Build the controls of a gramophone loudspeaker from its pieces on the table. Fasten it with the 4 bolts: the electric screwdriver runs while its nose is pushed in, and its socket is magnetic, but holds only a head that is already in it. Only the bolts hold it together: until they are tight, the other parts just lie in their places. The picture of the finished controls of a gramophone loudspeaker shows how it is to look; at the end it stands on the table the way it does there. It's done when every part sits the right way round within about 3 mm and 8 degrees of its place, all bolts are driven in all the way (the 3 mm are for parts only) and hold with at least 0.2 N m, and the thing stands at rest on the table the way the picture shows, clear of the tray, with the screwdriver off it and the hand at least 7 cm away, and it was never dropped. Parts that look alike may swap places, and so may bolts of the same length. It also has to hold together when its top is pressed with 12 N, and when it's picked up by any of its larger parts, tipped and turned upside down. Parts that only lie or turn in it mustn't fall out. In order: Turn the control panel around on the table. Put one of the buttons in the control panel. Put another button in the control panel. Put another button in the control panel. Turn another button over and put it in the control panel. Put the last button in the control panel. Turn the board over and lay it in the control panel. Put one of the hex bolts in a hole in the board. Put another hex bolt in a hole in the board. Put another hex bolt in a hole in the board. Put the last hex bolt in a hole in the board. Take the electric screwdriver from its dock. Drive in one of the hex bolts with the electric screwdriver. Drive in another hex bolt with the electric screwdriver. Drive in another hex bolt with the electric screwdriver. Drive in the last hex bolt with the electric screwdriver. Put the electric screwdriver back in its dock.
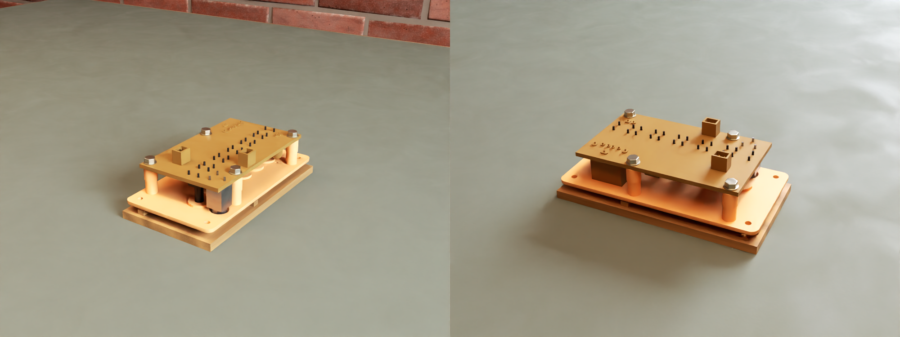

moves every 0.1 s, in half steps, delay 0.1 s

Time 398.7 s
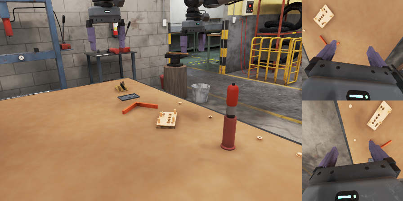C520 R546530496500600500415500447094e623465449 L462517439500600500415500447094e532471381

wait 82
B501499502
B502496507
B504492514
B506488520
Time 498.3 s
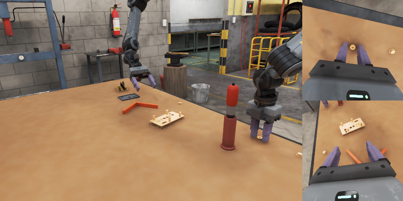C520 R492573505537557427411499454080e481467595 L592599416501600500554500416031e639474388

hold
L500500500500500500497
hold
L500500500500500500497
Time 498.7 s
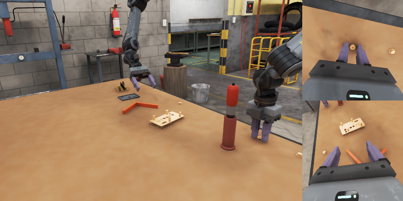C520 R492573505537557427411499454080e481467595 L592599416501600500554500416027e639474388

hold
L500500500500500500497
hold
L500500500500500500497
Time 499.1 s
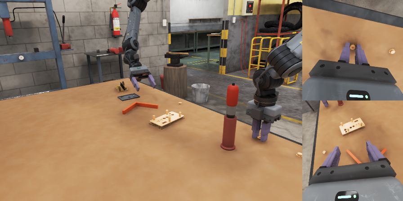C520 R492573505537557427411499454080e481467595 L592599416501600500554500416021e639474388

hold
L500500500500500500497
hold
L500500500500500500497
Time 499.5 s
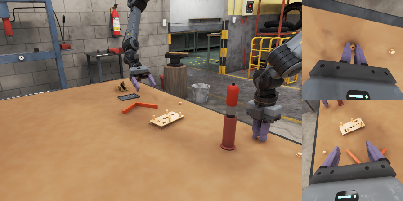C520 R492573505537557427411499454080e481467595 L592599416501600500554500416016e639474388

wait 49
L500496500
L500484500
L499470502
L498456506
L492450519
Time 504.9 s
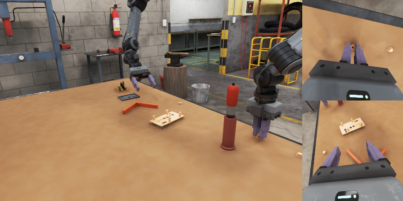C520 R492573505537557427411499454080e481467595 L591594417501600500554500416016e640470386

L480458537500498500500e494494494
L467470557500496500500
L457484572500496500500
L454492580500496500500
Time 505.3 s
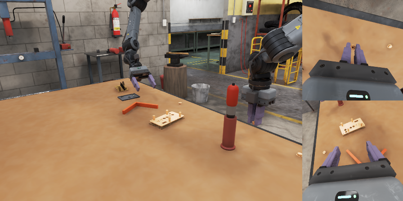C520 R492573505537557427411499454080e481467594 L586585426500600500555500417016e638474388

L452494579500496500500
L447494576500496500500
L441496571500494500500e452562543
L435496570500494500500
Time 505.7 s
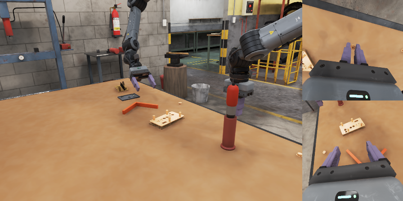C520 R492573505537557427411499454080e481467594 L575584444500600500558500418016e629487396

L427498562500496500500
L424500557500494500500
L419500550500494500500
L415500542500496500500e427540560
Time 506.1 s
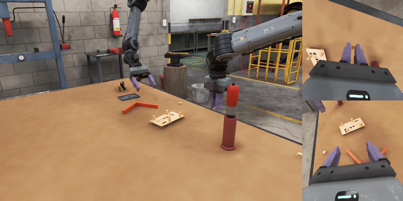C520 R492573505537557427411499454080e481467595 L558584457500600500561500421016e617500410

L414502532500496500500
L414504522500494500500
L412504516
L409504511500496500500
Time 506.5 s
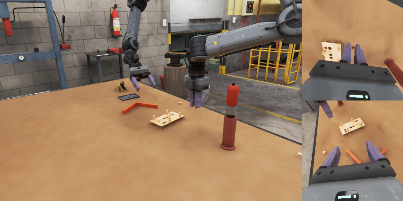C520 R492573505537557427411499454080e481467595 L539585464500600501564500424016e600505421

L406504507500494500500e419496528
L411506504
L425510501500496500500
L446514502
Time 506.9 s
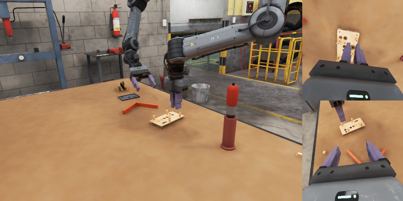C520 R492573505537557427411499454080e481467594 L519586465501600501567500426016e583503427

L470514502
L488512499499500502500
L499508497
hold
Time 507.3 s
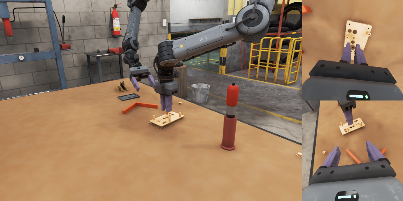C520 R492573505537557427411499454080e481467595 L513589465501600500568500426016e579502428

L500500500
hold
hold
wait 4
L500502500
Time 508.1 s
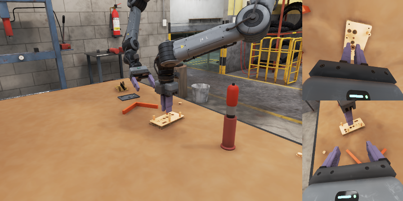C520 R492573505537557427411499454080e481467594 L513589465500600500568500426016e580502428

L500508500
L500514500
L500520500
L500522500
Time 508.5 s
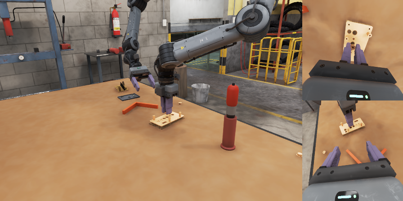C520 R492573505537557427411499454080e481467595 L513592465500600500568500426016e579502428

L500518500
L500514500
L500510500
L500508500
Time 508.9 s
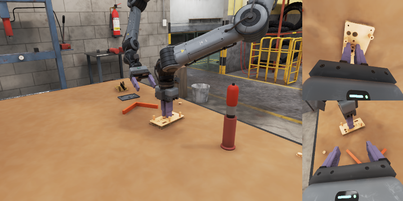C520 R492573505537557427411499454080e481467595 L513596465500600500568500426016e579502428

hold
L500502500
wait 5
L500500500500500500505
hold
hold
hold
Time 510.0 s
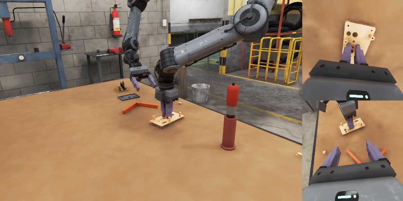C520 R492573505537557427411499454080e481467595 L513596465500600500568500426016e578502428

hold
hold
hold
hold
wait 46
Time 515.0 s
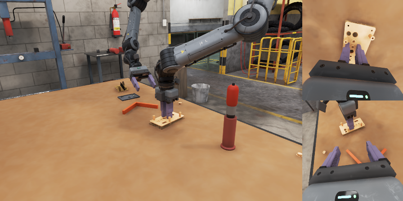C520 R492573505537557427411499454080e481467595 L513596465500600500568500426021e578502428

hold
hold
hold
hold
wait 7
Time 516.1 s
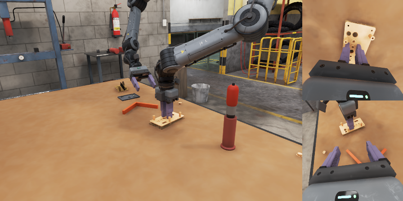C520 R492573505537557427411499454080e481467595 L513596465500600500568500426021e578502428

hold
hold
hold
hold
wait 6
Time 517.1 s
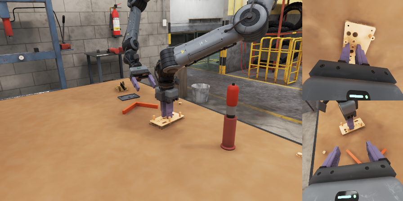C520 R492573505537557427411499454080e481467595 L513596465500600500568500426021e578502428

hold
hold
hold
hold
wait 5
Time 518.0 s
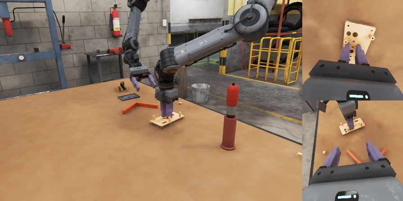C520 R492573505537557427411499454080e481467595 L513596465500600500568500426021e578502428

hold
hold
hold
hold
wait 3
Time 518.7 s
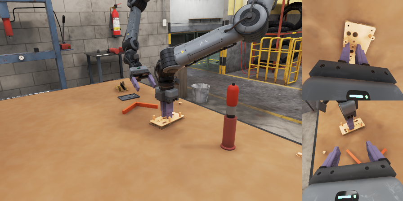C520 R492573505537557427411499454080e481467595 L513596465500600500568500426021e578502428

hold
hold
hold
hold
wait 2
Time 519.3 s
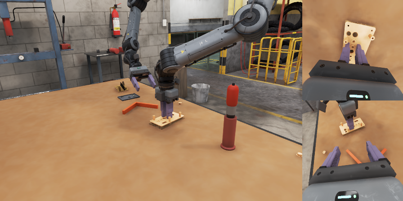C520 R492573505537557427411499454080e481467595 L513596465500600500568500426021e578502428

hold
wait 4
L500496500
L500488500
L503472499
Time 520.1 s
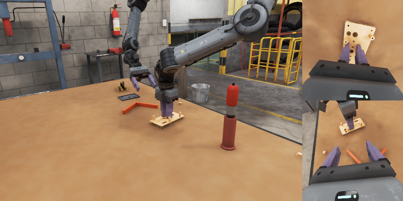C520 R492573505537557427411499454080e481467595 L513595465500600500568500426021e579502428

L506456499500502500500
L522454493500508500512e519502486
L547464488500518500500
L572476483501528498500
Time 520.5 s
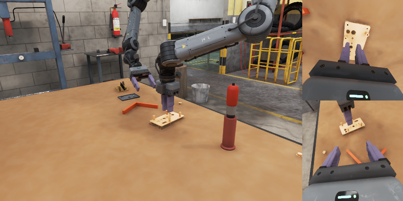C520 R492573505537557427411499454080e481467594 L517586464500600500564501423021e584503424

L591490479499534497500
L598498476498538499500
L597500473500540500500
L595500469501538498500
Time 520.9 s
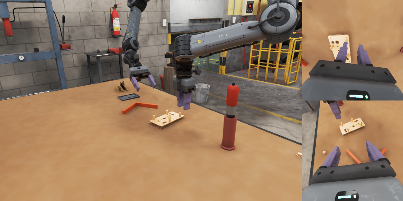C520 R492573505537557427411499454080e481467594 L536584459500600500541500409033e600501413

L594498466501538498500
L592498463500540500500e563456431
L594500456500540500500
L589500449500542500500
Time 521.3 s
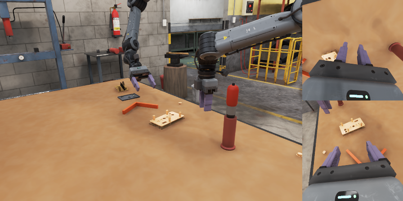C520 R492573505537557427411499454080e481467594 L557584452500600500512500401033e614492399

L588500443501544498500
L587502438501544498500
L581502432500542500500
L576502428500542500500
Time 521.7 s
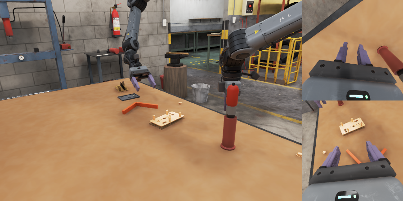C520 R492573505537557427411499454080e481467594 L577584439501600500478500402033e628477386

L570502427502542501500
L564504422502540501500
L560504420500540500500
L554504418500540500500
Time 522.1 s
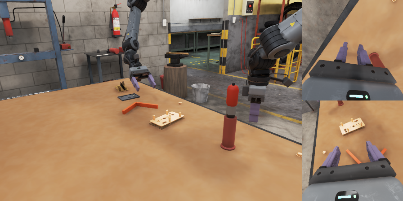C520 R492573505537557427411499454080e481467594 L592584422500600500449500414033e637462380

L552506417500538500500
L550508413500538500500
L549510412500538500500
L541514424499534502500
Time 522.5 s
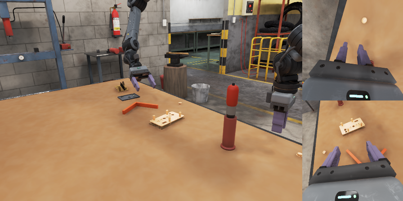C520 R492573505537557427411499454080e481467594 L604586403501600500426500433033e642453378

L533524443500526500500
L520528466500516500500
L507524486e488512499
L502516497
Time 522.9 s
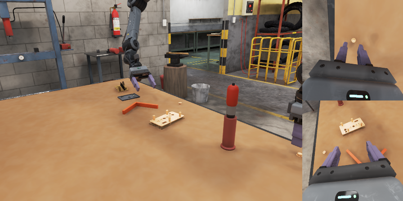C520 R492573505537557427411499454080e481467594 L610591392500600500415500447033e641453378

hold
hold
hold
hold
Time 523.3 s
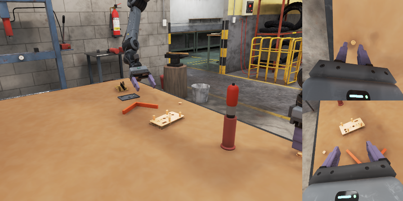C520 R492573505537557427411499454080e481467594 L610592392500600500416500446033e641454378

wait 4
L500502500
L500506500
L499512497
L499520497
L499524497
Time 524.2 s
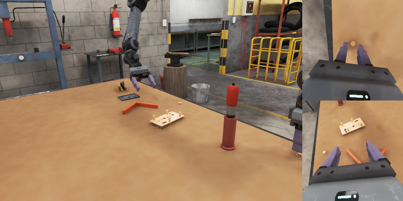C520 R492573505537557427411499454080e481467594 L610595391500600500416500446033e640456378

L501520498
L500514500
L500508500
L500504500
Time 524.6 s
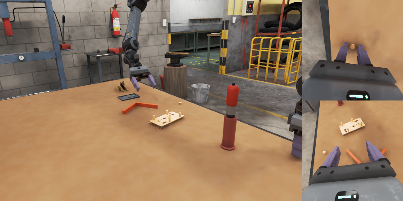C520 R492573505537557427411499454080e481467594 L610599391500600500416500446033e639459379

hold
hold
L500500500500500500497
hold
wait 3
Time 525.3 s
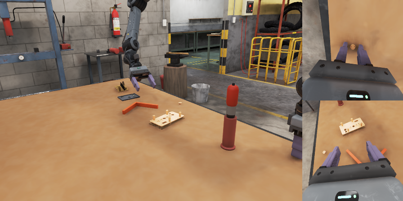C520 R492573505537557427411499454080e481467594 L611599391500600500416500446030e638459379

L500500500500500500497
hold
L500500500500500500497
hold
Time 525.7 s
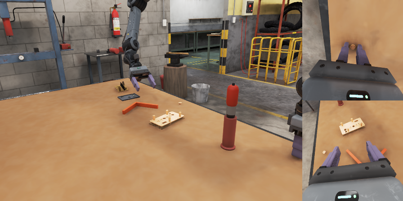C520 R492573505537557427411499454080e481467594 L611599391500600500416500446024e638459379

L500500500500500500497
hold
L500500500500500500497
hold
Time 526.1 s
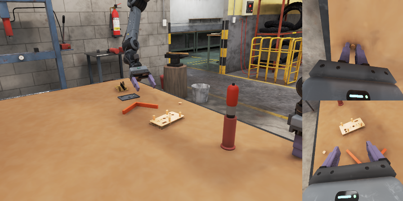C520 R492573505537557427411499454080e481467594 L611599391500600500416500446018e638459379

L500500500500500500497
hold
L500500500500500500497
hold
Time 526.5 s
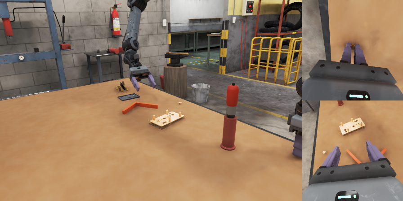C520 R492573505537557427411499454080e481467594 L611599391500600500416500446013e638459379

L500500500500500500497
hold
hold
hold
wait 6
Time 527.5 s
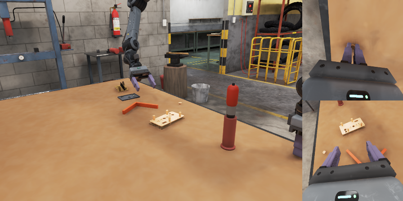C520 R492573505537557427411499454080e481467594 L611599391500600500416500446012e638459379

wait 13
L500494500
L500480500
L496462499500502500500
L487446498503506502500
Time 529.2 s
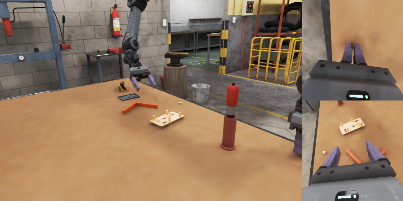C520 R492573505537557427411499454080e481467594 L610594391500600500415500447012e640455378

L469440496507512504500
L447446496512520508500
L425456498517528514500
L408460497519534518500
